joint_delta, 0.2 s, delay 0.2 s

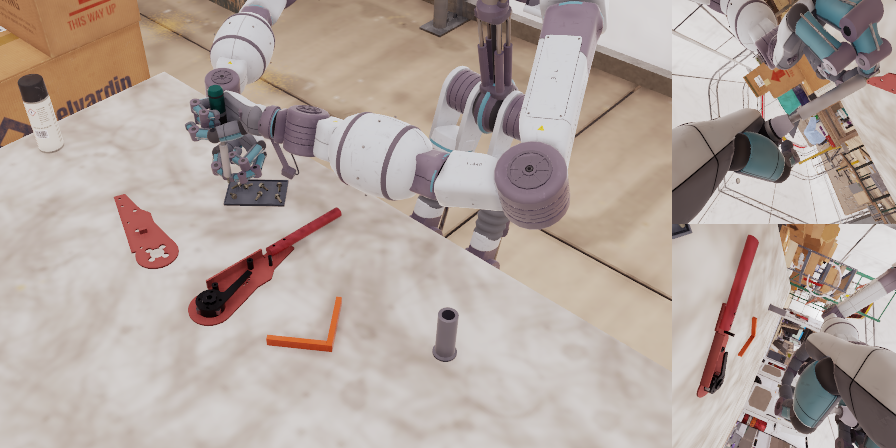R joints 13 57 -26 113 -45 26 10, 594 -201 953, 91 37 -20, -38 93 3, 0, tips 26 49 133, 28 69 135, 9 56 79. L joints 74 28 -87 108 -48 -15 26, 660 -230 1111, 88 -48 0, 48 87 -9, 0, tips 47 -76 128, 30 -50 81, 8 -50 80. Torso joints 546. Base. Camera 1337 900 1970, -52 -54 -66, -70 71 -3

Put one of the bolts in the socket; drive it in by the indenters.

R501501498500499499502507t498488500i499508500m500499507 L498500502501499499500500t499497499i501491492m501496496 B500500500
